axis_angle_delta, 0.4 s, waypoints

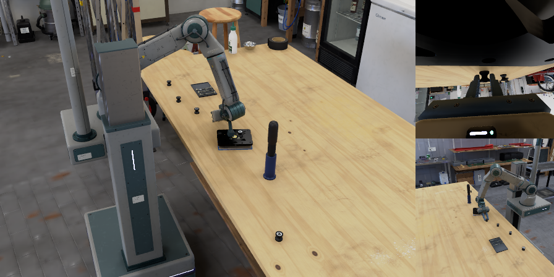R 22 -439 27, 82 -3 -57, 4 100 0, 22. Base. Camera -1564 210 1006, 79 -30 -54, -36 -93 -1

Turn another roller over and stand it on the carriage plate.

position: -0.3 -0.5 2.4; rotation: 0.28 0.91 -0.29 6.8; gripper: 0.0
base: 0.0 0.0 0.0
